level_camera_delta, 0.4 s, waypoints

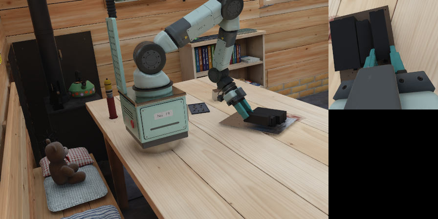R 305 560 1433, 46 78 -41, -67 0 -74, 33. Camera 622, -4 33 94, 99 11 0

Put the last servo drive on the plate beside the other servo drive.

R501510500500500501467
